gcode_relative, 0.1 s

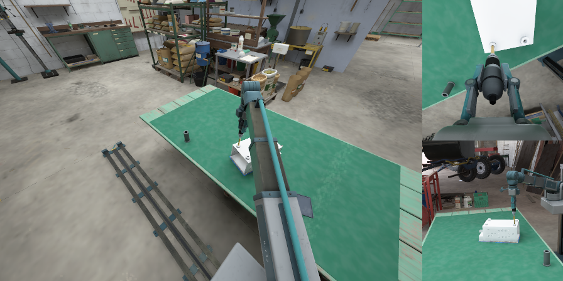R 570 516 290, -1 -1 -100, -47 -88 1, 29. Base. Head 44 46. Camera 13 226 811, 50 48 -72, 69 -72 0

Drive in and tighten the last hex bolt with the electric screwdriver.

G91 G1 X0.0 Y0.0 Z0.0 A0.0 B0.0 C0.0 S0.0
